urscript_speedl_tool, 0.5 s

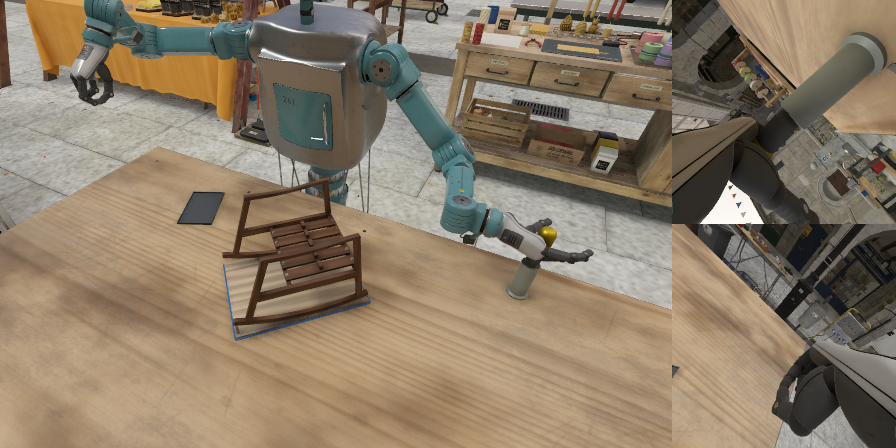R -585 389 915, 0 100 0, -46 0 -89, 0, tips 18 42 106, 19 52 107, 6 45 65. L 484 527 578, 97 3 22, -22 2 97, 96, tips 16 11 123, 21 -100 126, 4 -102 126. Base. Camera 678, 1 65 76, 100 -1 0

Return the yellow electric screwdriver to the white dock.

speedl(in_tool([0.000, 0.000, 0.000, 0.00, 0.00, 0.00]), a=5) # right
rq_move(255) # right
set_thumb([0.000, 0.000, 0.000]) # right
set_index([0.000, 0.000, 0.000]) # right
set_middle([0.000, 0.000, 0.000]) # right
speedl(in_tool([0.000, 0.000, -0.028, 0.00, 0.00, -0.01]), a=5) # left
rq_move(0) # left
set_thumb([0.000, 0.000, 0.000]) # left
set_index([0.000, 0.000, 0.000]) # left
set_middle([0.000, 0.000, 0.000]) # left
set_base([0.000, 0.000, 0.000])
